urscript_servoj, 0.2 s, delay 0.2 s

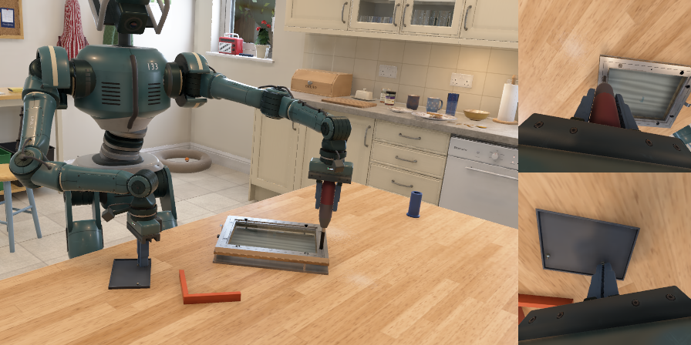R joints 47 16 -64 80 -133 92 139, 469 -63 19, 0 0 -100, -100 -9 -1, 2. L joints 82 34 -81 37 83 -88 -37, 615 390 174, -1 0 -100, -64 -77 1, 35. Torso joints 416. Base. Camera 1623 -395 614, -84 47 -28, 47 88 7
servoj([0.8169, 0.2778, -1.1158, 1.3967, -2.3134, 1.6021, 2.4187]) # right
rq_move(251) # right
servoj([1.4362, 0.5951, -1.4223, 0.6540, 1.4514, -1.5336, -0.6427]) # left
rq_move(174) # left
set_torso([0.416])
set_base([0.000, 0.000, 0.0000])

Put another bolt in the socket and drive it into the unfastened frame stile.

servoj([0.8590, 0.3058, -1.1383, 1.4830, -2.3000, 1.6281, 2.3093]) # right
rq_move(255) # right
servoj([1.4265, 0.5844, -1.4213, 0.6366, 1.4483, -1.5232, -0.6497]) # left
rq_move(253) # left
